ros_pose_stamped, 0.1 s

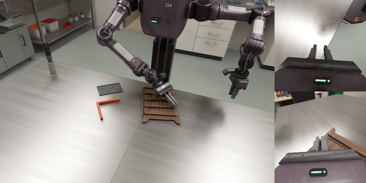R 473 198 805, 42 81 -41, 89 -46 0, 6. L 327 492 849, 1 0 -100, -95 -31 -1, 24. Base. Camera 1314 247 1490, -76 -24 -60, -33 94 4
right_pose: {position: {x: 0.4726, y: 0.1980, z: 0.8045}, orientation: {x: -0.716, y: -0.439, z: -0.464, w: 0.281}}
right_gripper: {position: 0.0061}
left_pose: {position: {x: 0.3274, y: 0.4919, z: 0.8490}, orientation: {x: -0.808, y: 0.589, z: -0.003, w: 0.003}}
left_gripper: {position: 0.0242}
base: {forward: 0.0000, left: 0.0000, turn_left: 0.000}

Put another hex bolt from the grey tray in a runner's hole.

right_pose: {position: {x: 0.4717, y: 0.1980, z: 0.8026}, orientation: {x: -0.716, y: -0.439, z: -0.464, w: 0.281}}
right_gripper: {position: 0.0000}
left_pose: {position: {x: 0.3276, y: 0.4921, z: 0.8487}, orientation: {x: -0.808, y: 0.589, z: -0.003, w: 0.003}}
base: {forward: -0.0001, left: -0.0001, turn_left: 0.000}
